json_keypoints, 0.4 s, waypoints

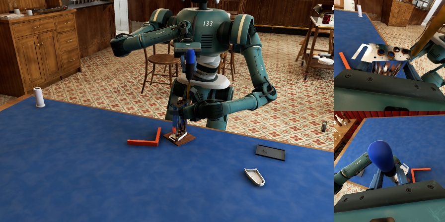R 380 75 315, 67 38 -64, 50 -87 0, 34. L 406 47 136, -42 -84 -34, -90 44 0, 75. Base. Camera 1423 456 670, -81 -37 -44, -42 91 1
{"right": {"points": [299.8, 28.9, 391.7, 366.2, 98.4, 315.0, 393.1, 51.7, 314.9]}, "left": {"points": [455.9, 148.5, 177.2, 363.4, 68.3, 136.5, 448.4, 26.4, 136.4]}, "base": [0.0, 0.0, 0.000]}

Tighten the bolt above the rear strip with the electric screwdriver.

{"right": {"points": [299.8, 29.2, 389.6, 374.9, 84.0, 313.0, 384.9, 66.4, 313.0]}, "left": {"points": [455.8, 148.5, 177.2, 364.5, 67.6, 136.6, 447.1, 26.9, 136.3]}, "base": [0.1, -0.1, 0.000]}
